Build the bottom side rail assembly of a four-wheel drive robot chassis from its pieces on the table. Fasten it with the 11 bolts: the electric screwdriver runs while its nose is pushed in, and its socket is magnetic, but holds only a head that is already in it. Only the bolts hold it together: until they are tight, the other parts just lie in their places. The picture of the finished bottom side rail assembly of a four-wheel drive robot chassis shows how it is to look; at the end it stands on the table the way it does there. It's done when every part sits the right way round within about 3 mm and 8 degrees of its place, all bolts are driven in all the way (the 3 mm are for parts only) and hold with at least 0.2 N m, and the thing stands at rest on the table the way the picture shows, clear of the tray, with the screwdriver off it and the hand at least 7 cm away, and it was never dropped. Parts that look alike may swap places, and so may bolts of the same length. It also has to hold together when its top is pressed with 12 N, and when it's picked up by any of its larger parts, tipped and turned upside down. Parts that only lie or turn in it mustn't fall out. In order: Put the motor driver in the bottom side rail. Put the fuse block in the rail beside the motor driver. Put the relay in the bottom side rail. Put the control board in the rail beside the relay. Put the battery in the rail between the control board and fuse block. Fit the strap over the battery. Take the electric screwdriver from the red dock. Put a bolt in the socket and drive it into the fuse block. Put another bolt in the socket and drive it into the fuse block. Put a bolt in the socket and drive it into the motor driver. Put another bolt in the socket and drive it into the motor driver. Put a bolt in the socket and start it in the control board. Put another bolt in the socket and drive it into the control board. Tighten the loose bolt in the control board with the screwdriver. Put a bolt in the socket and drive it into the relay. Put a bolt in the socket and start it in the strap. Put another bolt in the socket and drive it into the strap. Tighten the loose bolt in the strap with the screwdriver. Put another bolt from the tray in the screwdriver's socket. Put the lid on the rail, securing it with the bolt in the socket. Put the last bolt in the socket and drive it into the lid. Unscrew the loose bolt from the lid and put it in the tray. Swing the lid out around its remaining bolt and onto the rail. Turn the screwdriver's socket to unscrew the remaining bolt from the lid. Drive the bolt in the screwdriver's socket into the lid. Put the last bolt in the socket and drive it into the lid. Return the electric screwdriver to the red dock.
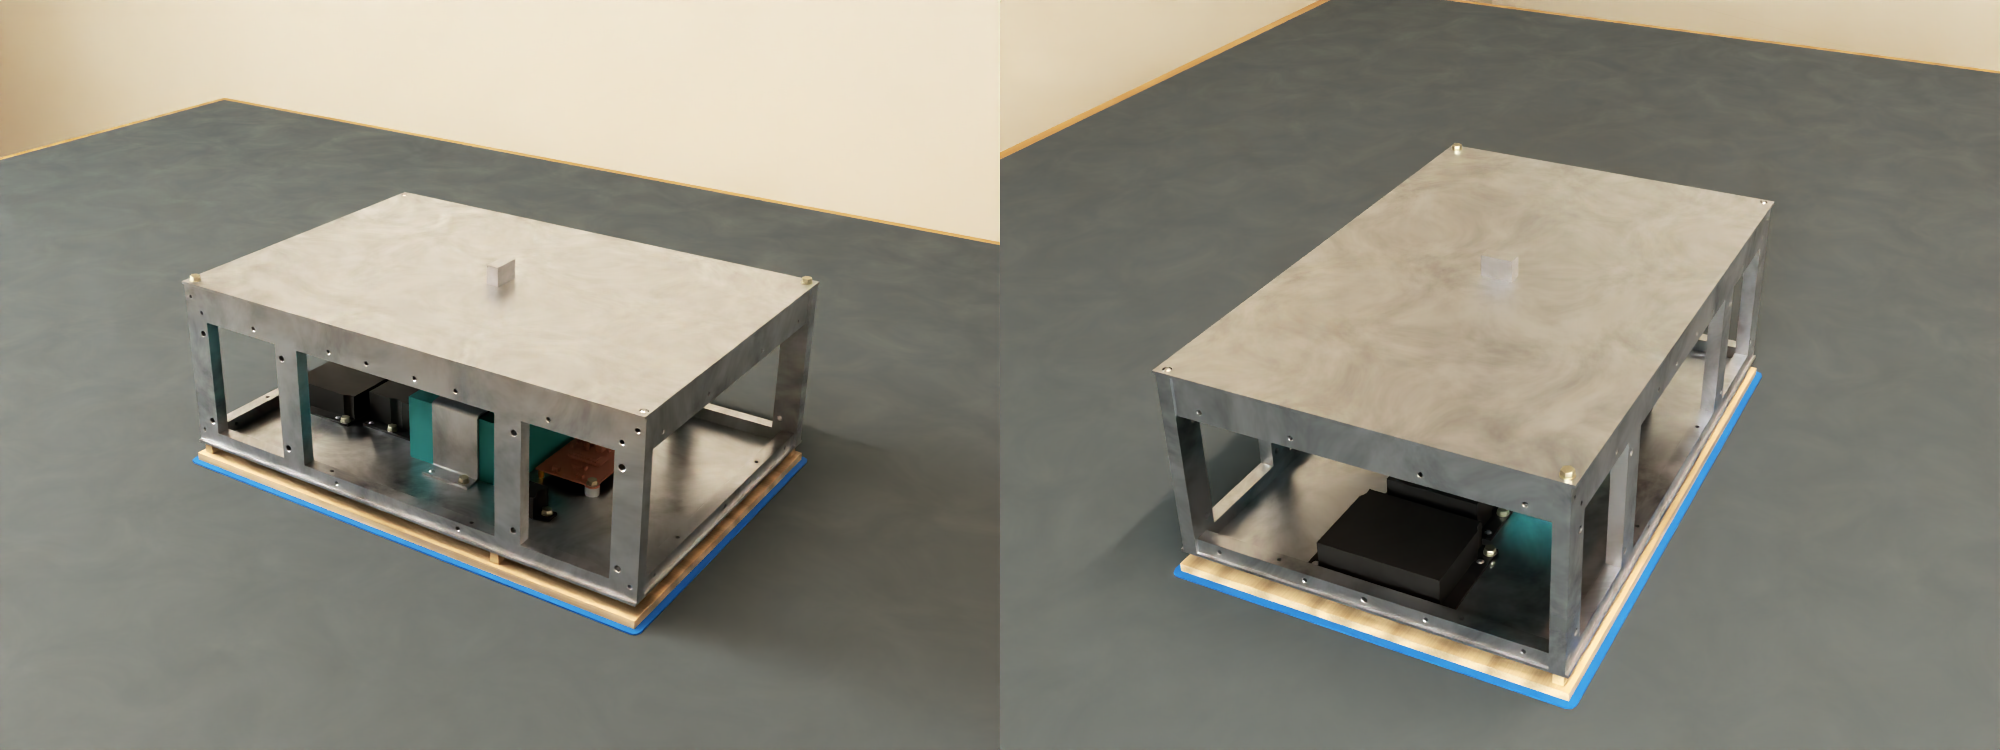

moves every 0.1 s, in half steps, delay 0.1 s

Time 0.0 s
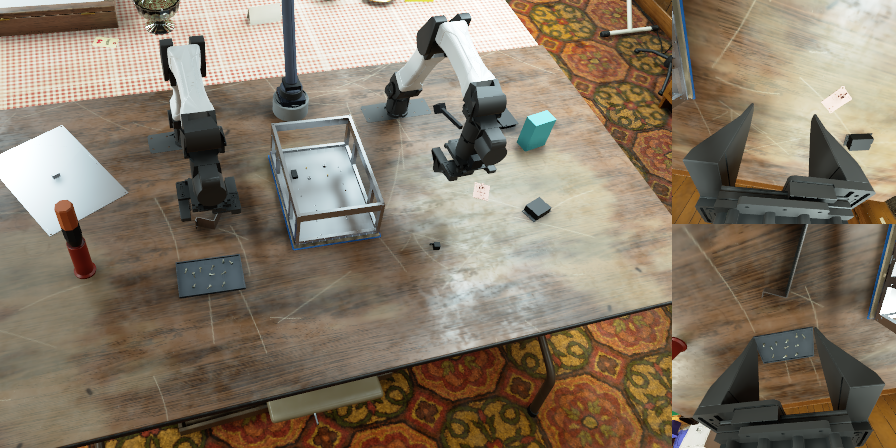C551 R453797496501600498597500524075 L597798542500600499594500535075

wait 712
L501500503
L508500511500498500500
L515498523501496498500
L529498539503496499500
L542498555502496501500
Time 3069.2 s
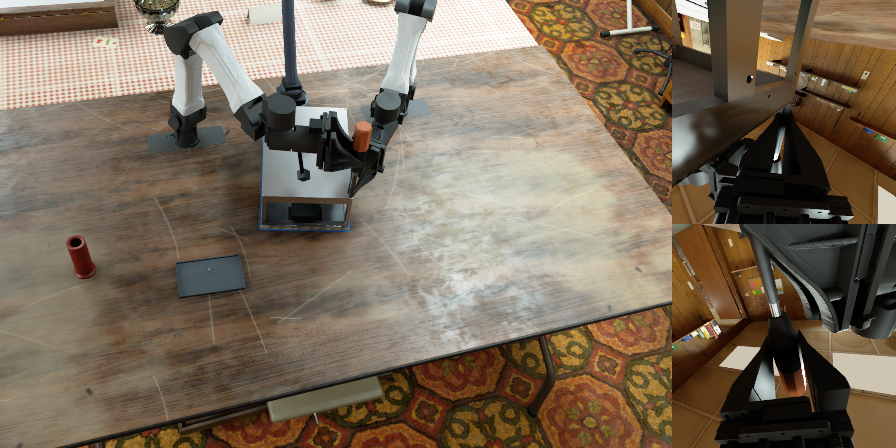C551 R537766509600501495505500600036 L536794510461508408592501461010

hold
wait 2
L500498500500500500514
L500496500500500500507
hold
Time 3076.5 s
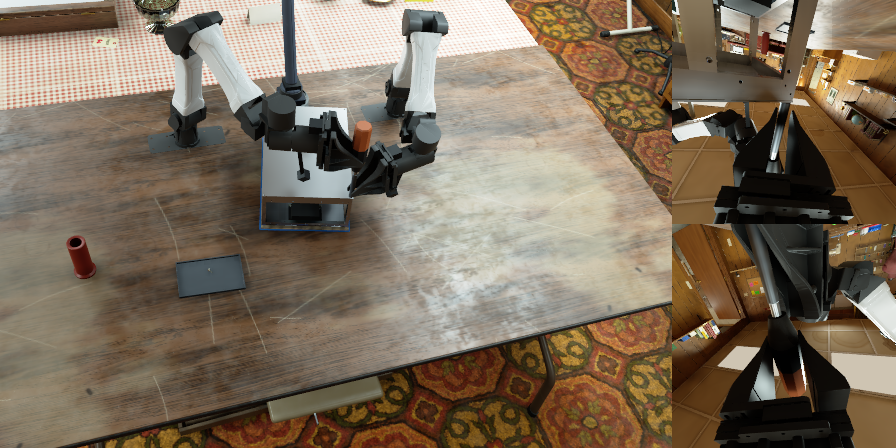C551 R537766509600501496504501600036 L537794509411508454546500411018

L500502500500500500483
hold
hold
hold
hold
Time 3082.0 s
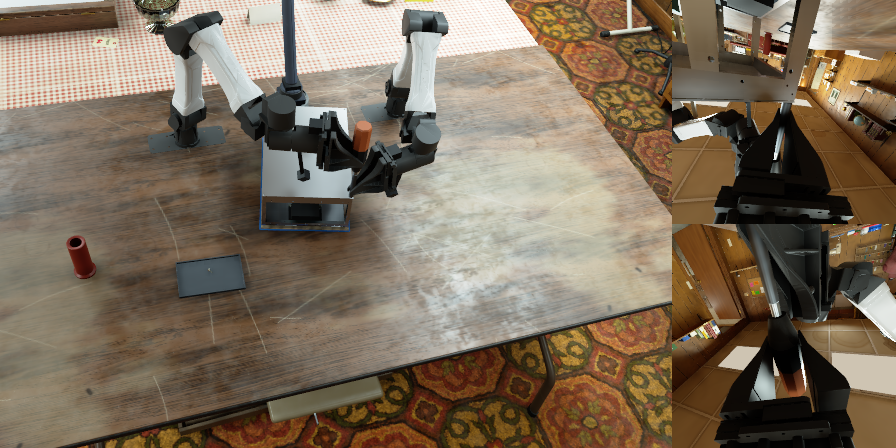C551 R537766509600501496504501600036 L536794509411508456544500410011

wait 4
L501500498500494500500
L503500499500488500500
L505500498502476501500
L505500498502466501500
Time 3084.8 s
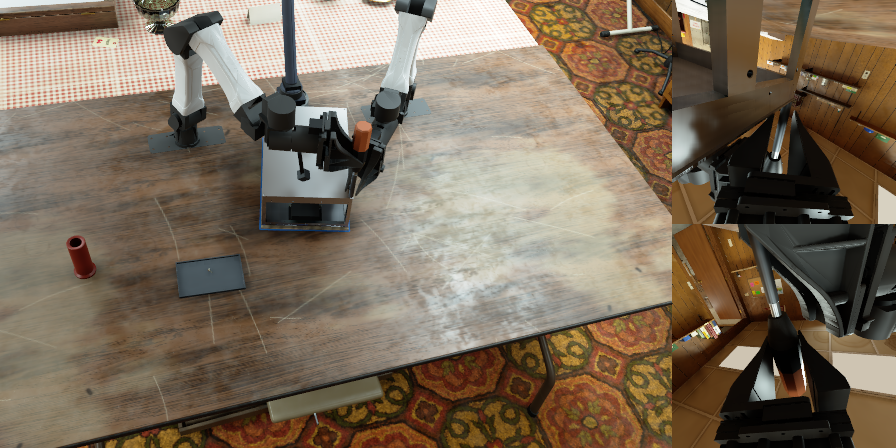C551 R536766509600501496504500600036 L536794510461508408592501461024

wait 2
L500500500500502500500
L500500500500510500500
L497502501498520499500
L498504499499532497500
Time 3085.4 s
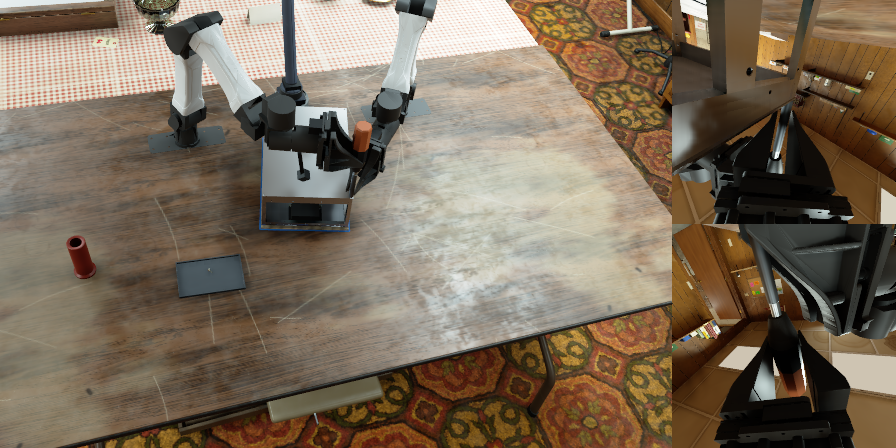C551 R536766509600501496504500600036 L536794510457508410590502457017

L498506499499540497500
L496504498499542497500
L496506500500542496500
L496506500500542496500
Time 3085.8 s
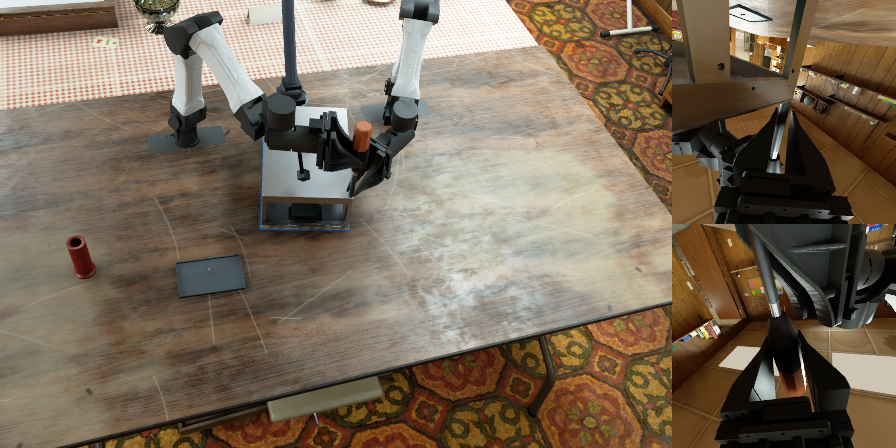C551 R536766509600501496504500600036 L537794509439507421579501439017

L497506501499542497500
L497506501499542497500
L498504499501540498500
L498504499501532498500
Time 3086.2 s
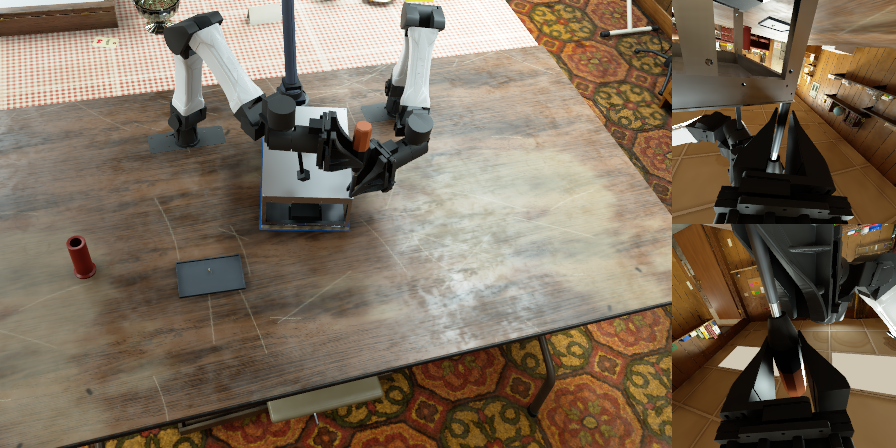C551 R536766509600501496504500600036 L536794509418507444557500418017

L500504500501524498500
hold
hold
hold
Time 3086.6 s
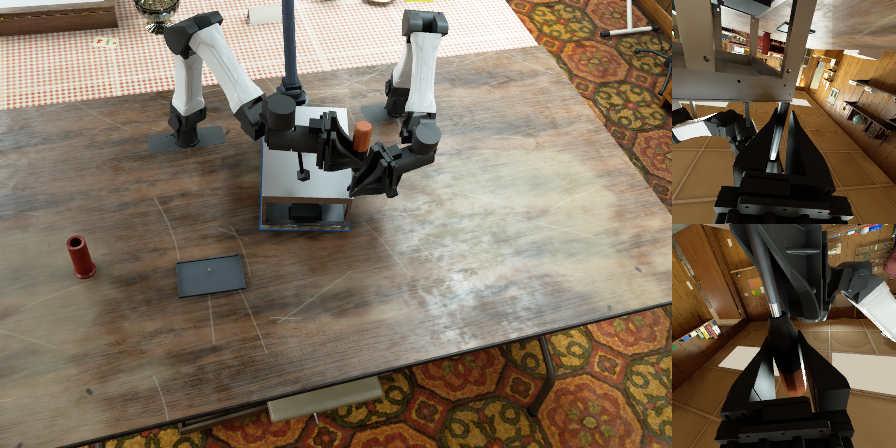C551 R536766509600501496504500600036 L536794508411508455545500411017

L500500500500500500483
hold
hold
hold
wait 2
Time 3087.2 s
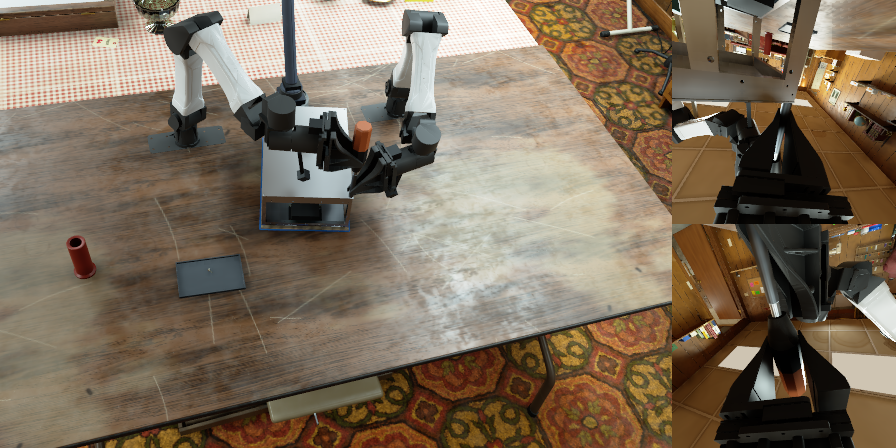C551 R536766509600501496504500600036 L536794509410507456544501410011

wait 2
L502500496500496500500
L502500496500488500500
L504500497500478500500
L506500496502466501500
L506500496501460503500
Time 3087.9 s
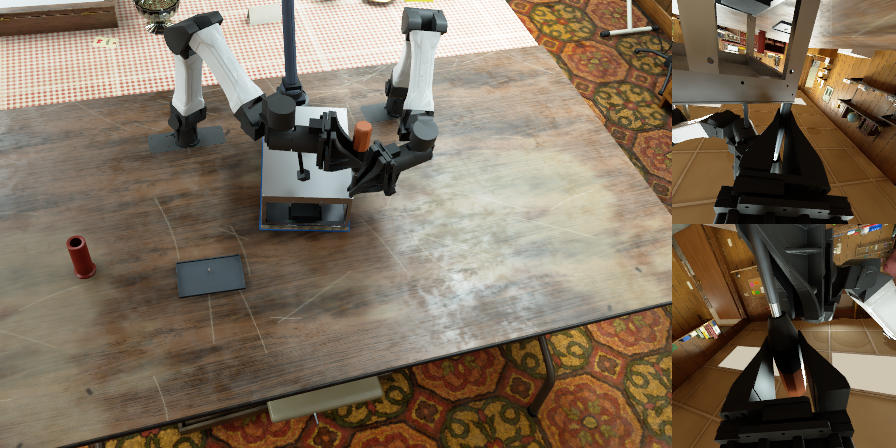C551 R536766509600501496504500600036 L536794509414507449551500414011

L505500498501456503500
L507498499501456503500
L506498501501456503500
L504498502501456503500
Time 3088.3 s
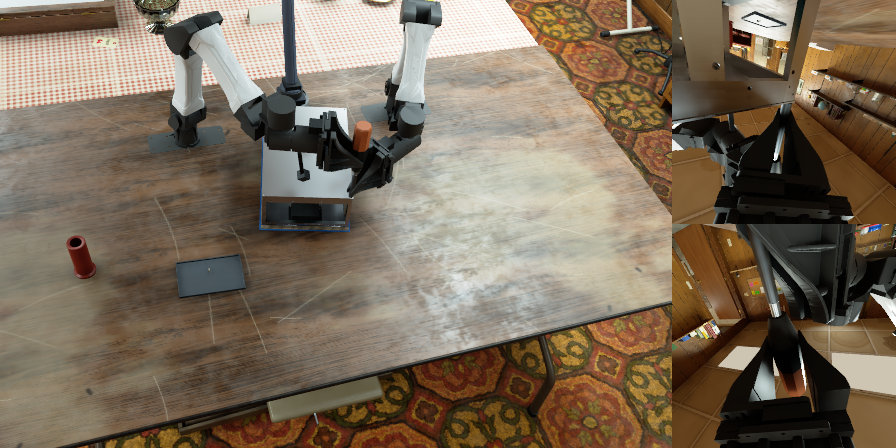C551 R536766509600501496504501600036 L536794509431507428573501431011

L505498503501456503500
L504498502501460503500
L501498503502468501500
L501498503502478501500
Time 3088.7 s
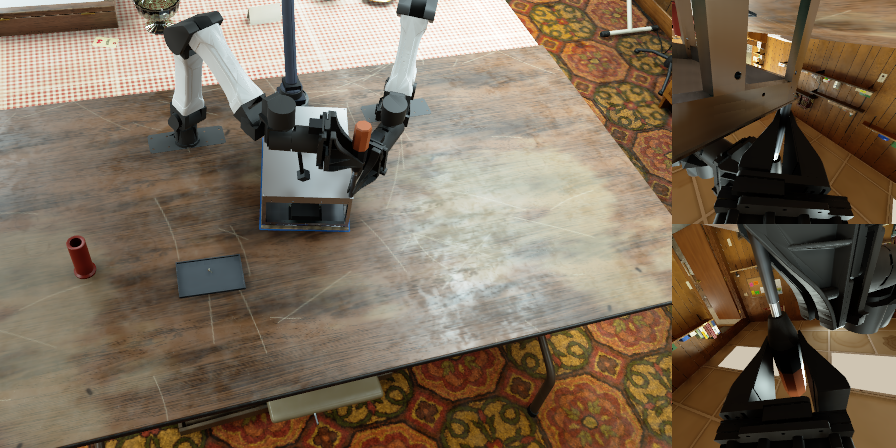C551 R536766509600501496504501600036 L536794510454507411589501454011

hold
hold
hold
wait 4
L499498502500500500514
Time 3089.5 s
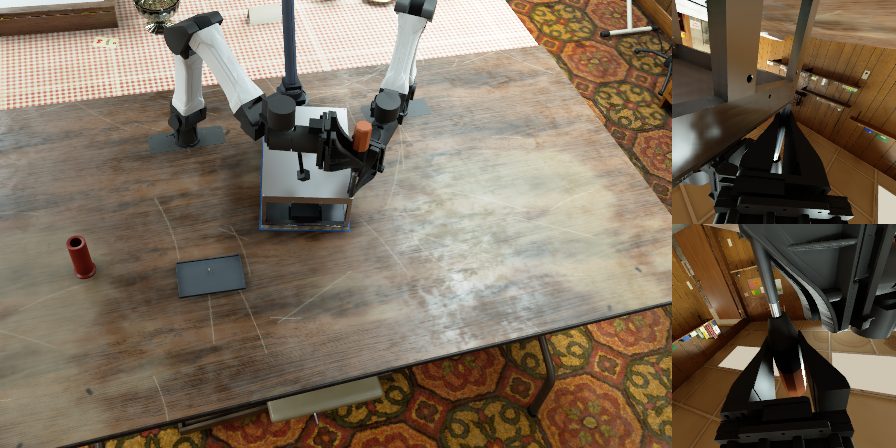C551 R536766509600501496504500600036 L536794510461508408592501461011

L499498502500500500507
L499498502
hold
hold
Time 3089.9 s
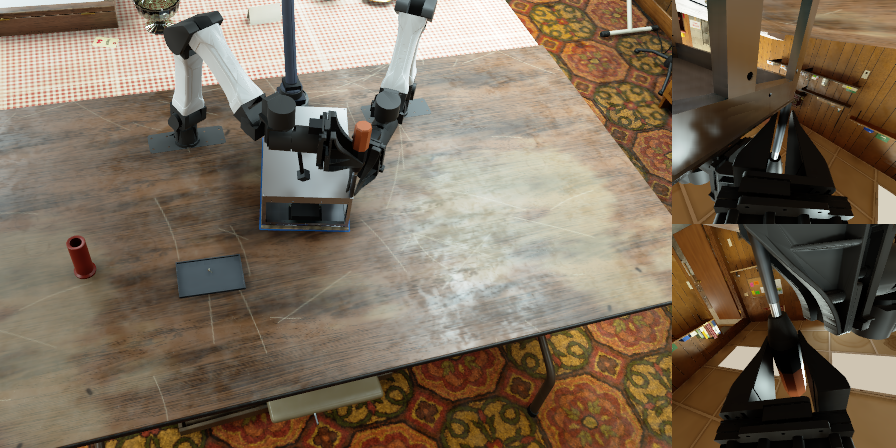C551 R536766509600501496504500600036 L536794510461508408592501461018

hold
L500502500500502500500
L500502500500510500500
L497504501501520498500
L498504499499530497500
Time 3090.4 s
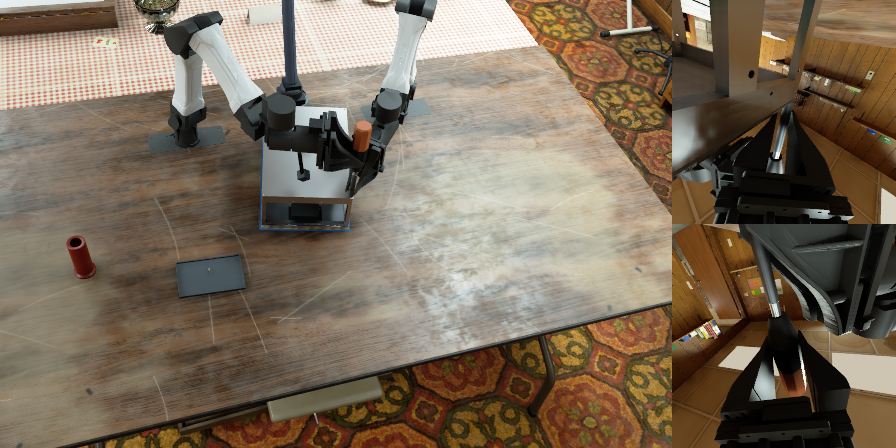C551 R536766509600501496504500600036 L536794510458507409591501458018

L499506497499538497500
L498506499499542497500
L496504498499542497500
L496504500500542496500
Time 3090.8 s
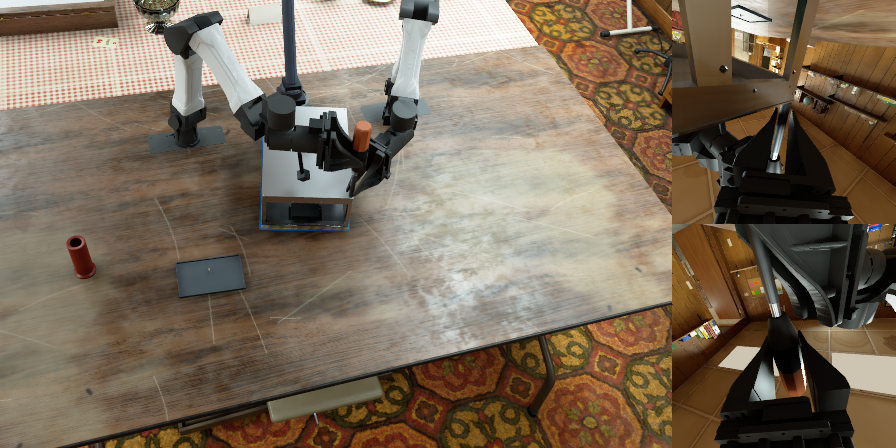C551 R536766509600501496504501600036 L537794509437507423577501437018

L497506501500542496500
L497506501499542497500
L497504501501540498500
L499504502501534498500
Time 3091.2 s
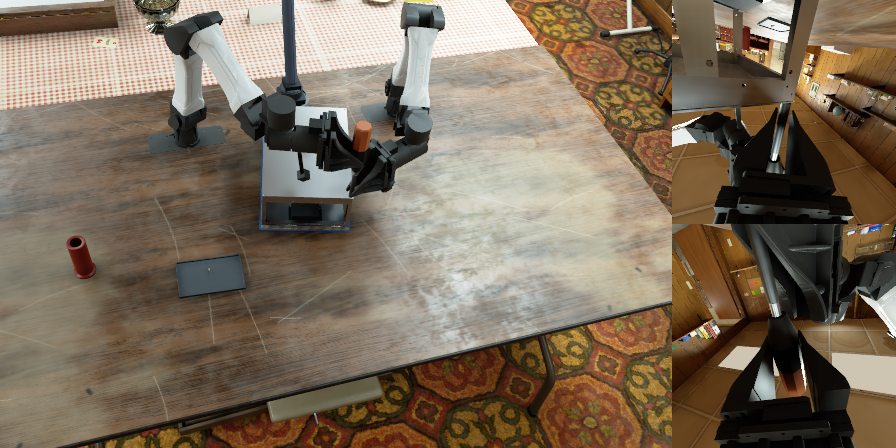C551 R536766509600501496504501600036 L536794509418507443557500418018

L501502503501524498500
hold
L500502500
L500502500500502500500
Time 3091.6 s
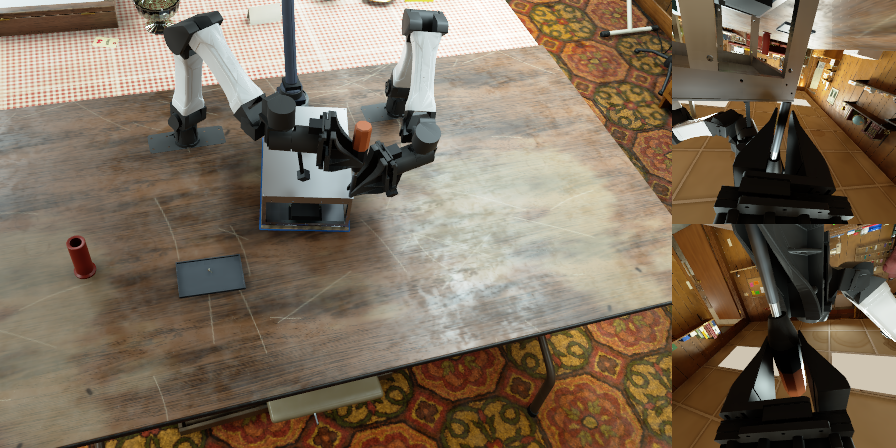C551 R536766509600501496504501600036 L536794509411508455545500411018

L500502500500502500483
hold
hold
hold
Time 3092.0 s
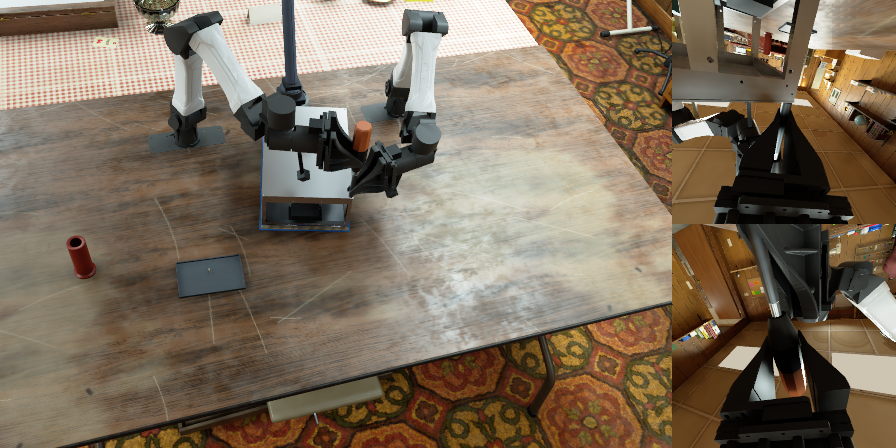C551 R536766509600501496504501600036 L536794509411507456544500410010

hold
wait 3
L501502498502496501500
L503502499502490501500
L504502497502480501500
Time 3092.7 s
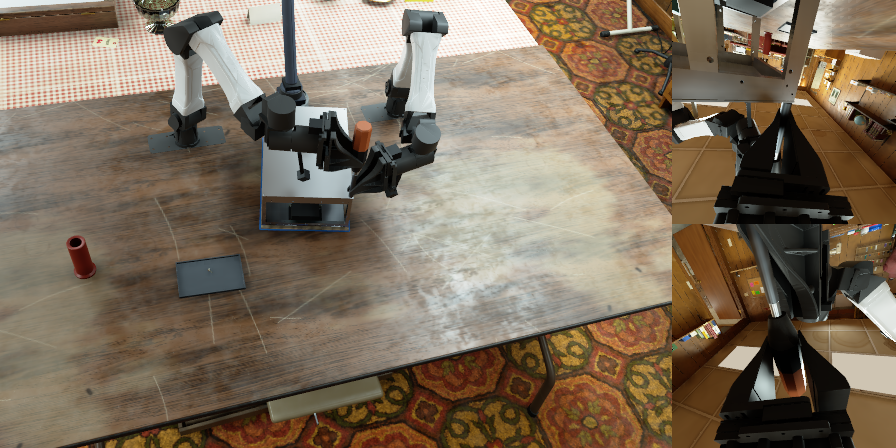C551 R536766509600501496504500600036 L536794509411507456544500410009

L504500497502468501500
L506500496502460501500
L508500497501458503500
L507500499501456503500
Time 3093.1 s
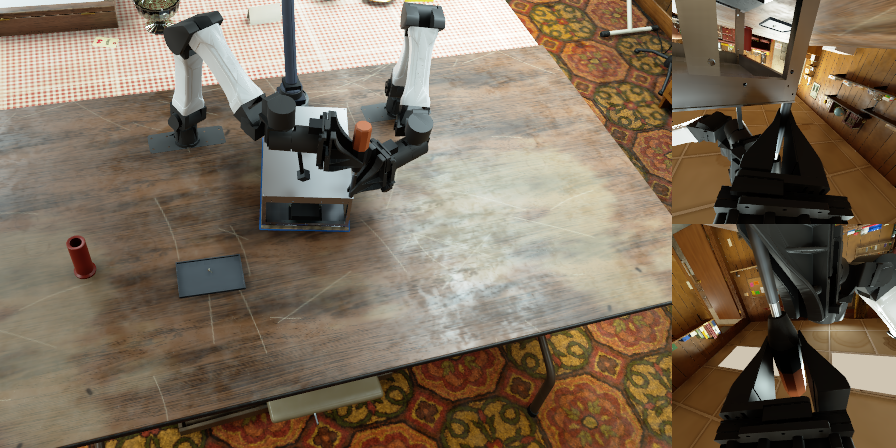C551 R536766509600501496504501600036 L536794509421508439561500421009

L506500501501456503500
L506500501504454502500
L504498500503456504500
L504498502501458503500
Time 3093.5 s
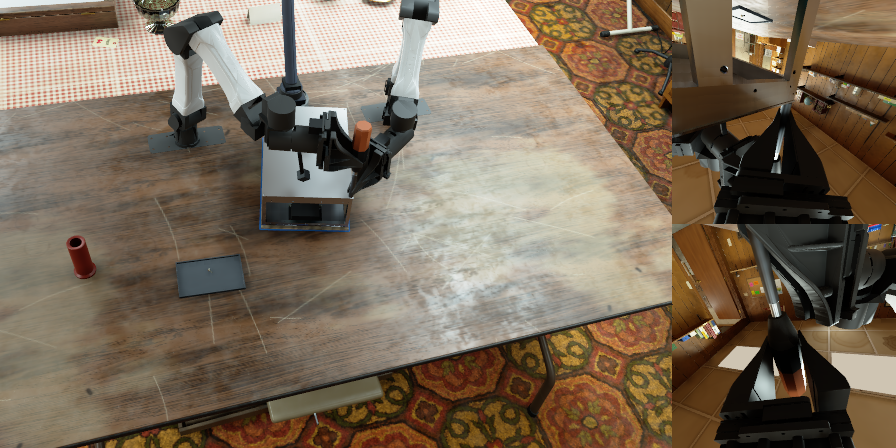C551 R536766509600501496504501600036 L536794509442508419581501442009

L502498501501466503500
L502498501501476503500
L500498500500488500500
L500498500500494500500
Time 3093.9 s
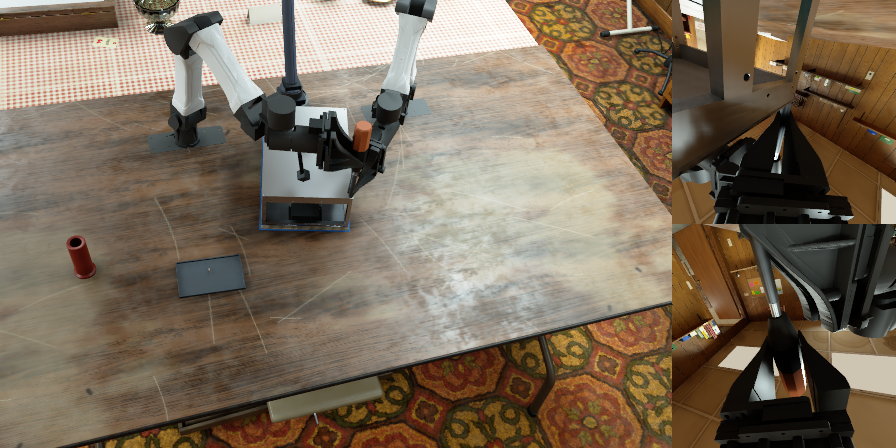C551 R536766509600501496504501600036 L536794510458508409591501458009

hold
hold
hold
hold
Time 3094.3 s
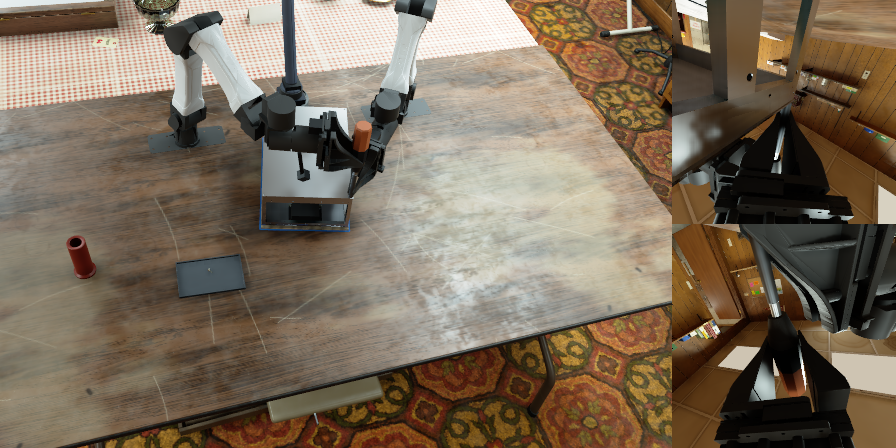C551 R536766509600501496504501600036 L536794510461508408592501461009

hold
hold
hold
hold
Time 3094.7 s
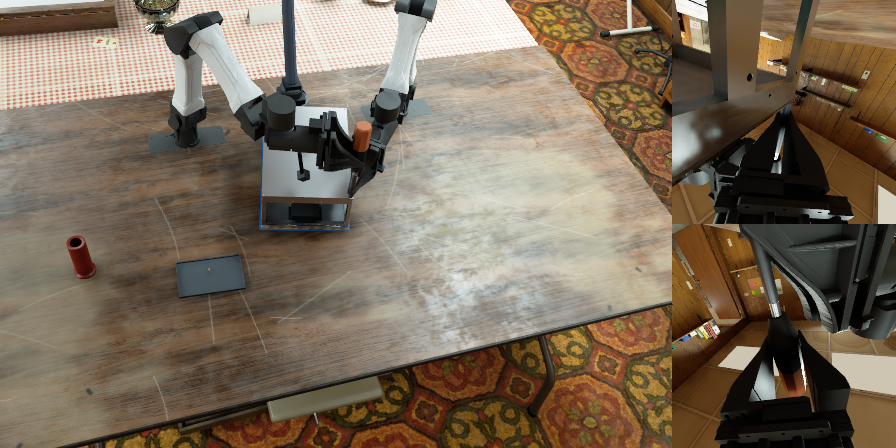C551 R536766509600501496504501600036 L536794510461508408592501461009

hold
hold
hold
hold
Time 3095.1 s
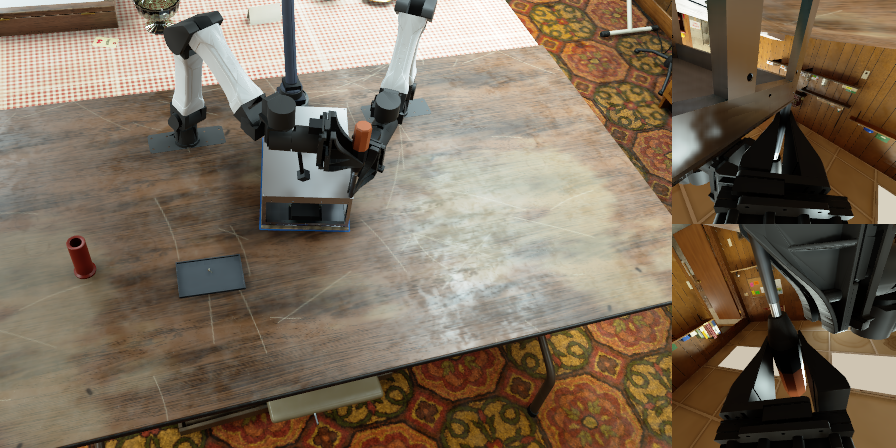C551 R536766509600501496504501600036 L536794510461508408592501461010

hold
hold
hold
hold
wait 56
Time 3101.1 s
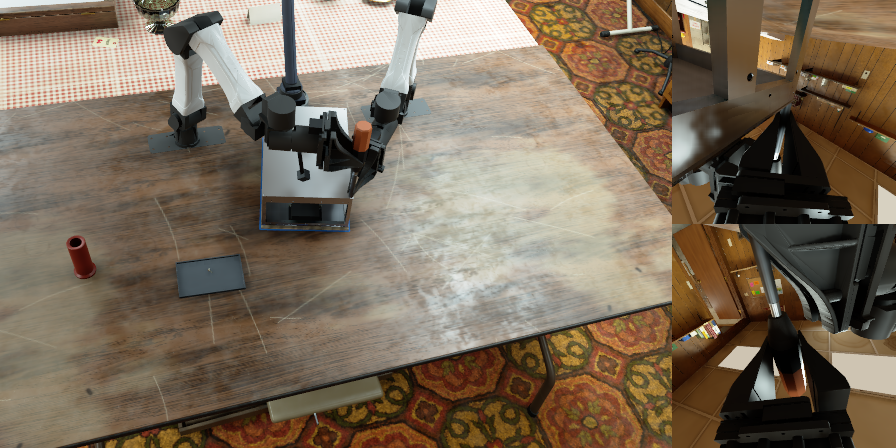C551 R536766509600501496504501600036 L536794510461508408592501461010

hold
hold
hold
hold
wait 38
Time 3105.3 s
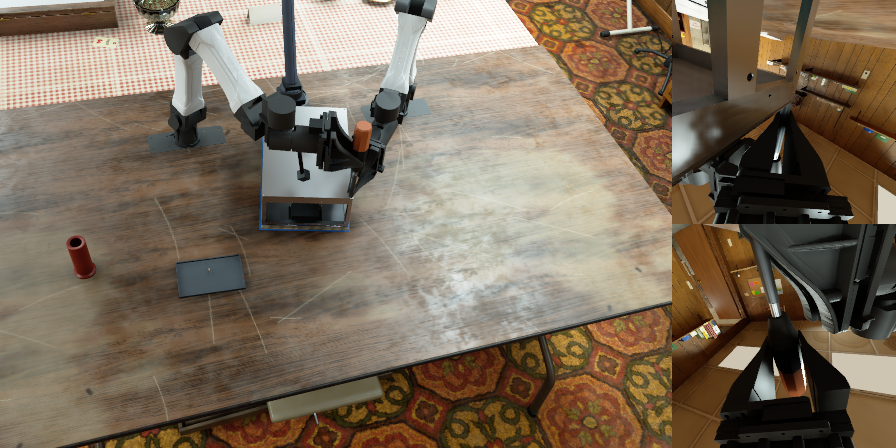C551 R537766509600501496504501600036 L536794510461508408592501461010

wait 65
R504468497488500489500
R504466496486500488500
R503464495
R503462495484500487500
hold
hold
hold
hold
hold
L500500500500500500514
L500500500500500500507
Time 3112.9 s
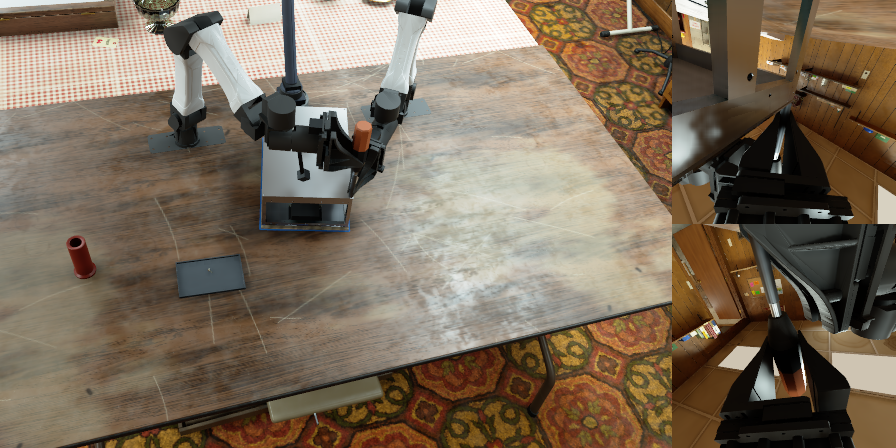C551 R537766509600501496504501600036 L536794510461508408592501461010

L500498500
hold
L500500500500502500500
L500500500500508500500
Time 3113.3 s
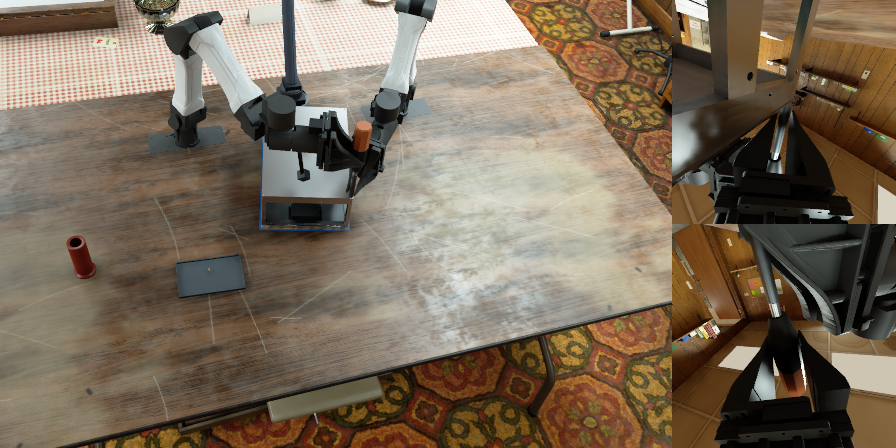C551 R537766509600501496504501600036 L536794510461508408592501461017

L498500499498516499500
L498504499499528497500
L498506499499538497500
L498504499499542497500
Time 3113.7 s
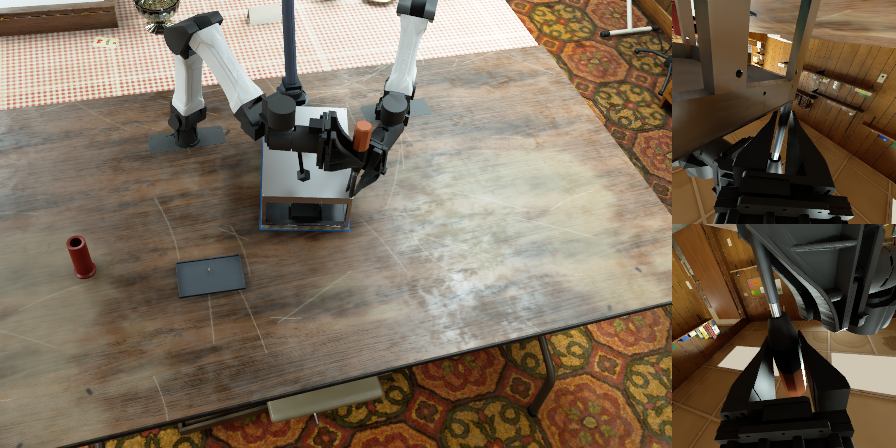C551 R537766509600501496504501600036 L536794510452508413588501452017

L499504502499542497500
L499504502500542496500
L497504501500542496500
L497504501499544497500
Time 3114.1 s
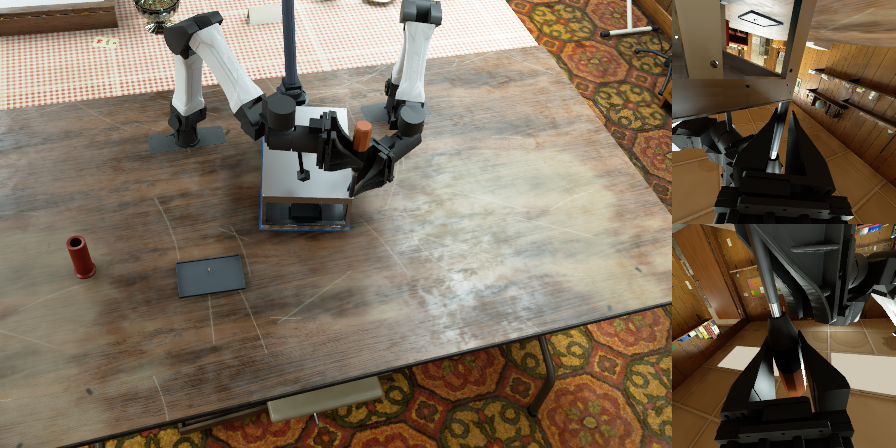C551 R537766509600501496504501600036 L537794509428507431569500428017

L497506501501542498500
L497506501501534498500
L497504501501526498500
hold
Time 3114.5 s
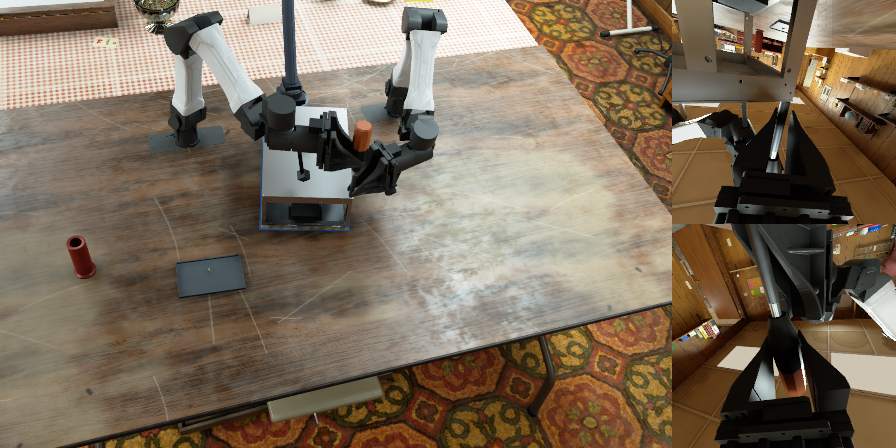C551 R537766509600501496504501600036 L537794509413507451549500413017

hold
L500502500500502500500
L500502500500502500483
hold
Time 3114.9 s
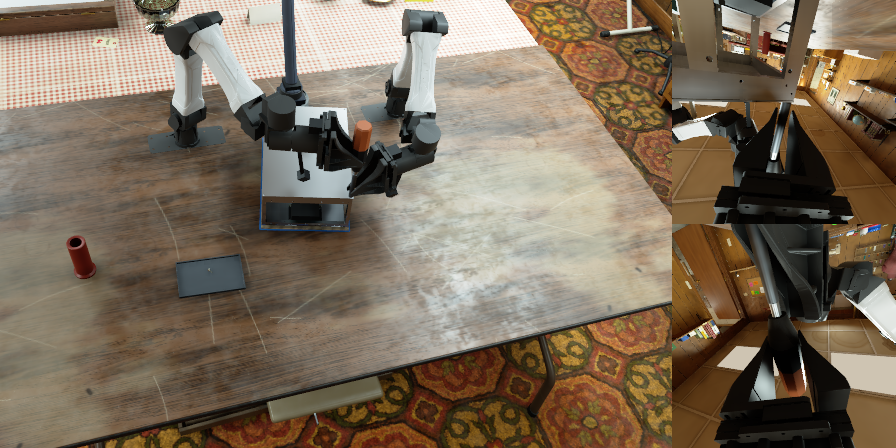C551 R537766509600501496504501600036 L536794509411507455545500411017

hold
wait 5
L503500499
L503500499500492500500
L503500499502484501500
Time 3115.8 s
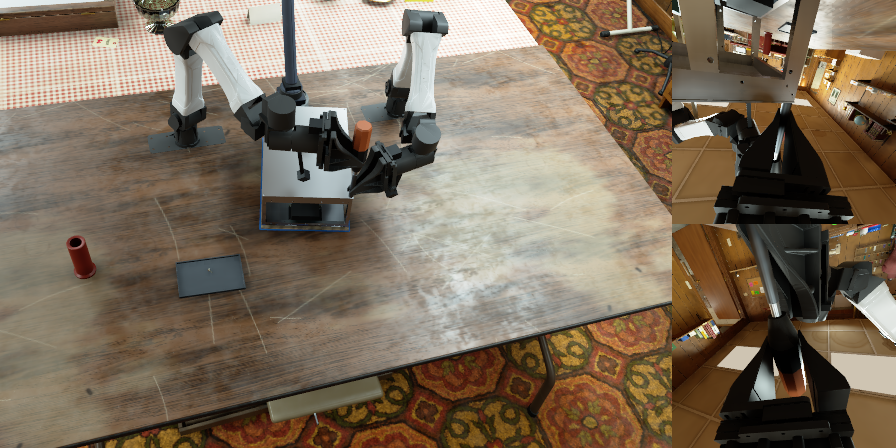C551 R537766509600501496504501600036 L536794509411507456544500410011

L504498497502472501500
L505498498502464501500
L505498498501460503500
L504498500501460503500
